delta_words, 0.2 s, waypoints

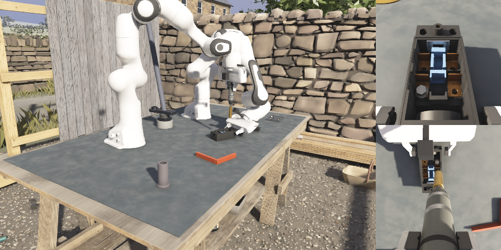R 234 206 1506, 1 100 -1, 48 -1 -88, 31. L 257 450 1538, -78 44 -44, -49 0 87, 76. Camera 490, 0 27 96, 100 -2 0

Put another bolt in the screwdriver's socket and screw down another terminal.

R up 4 tipaway 0 close 31 L right 7 up 6 away 4
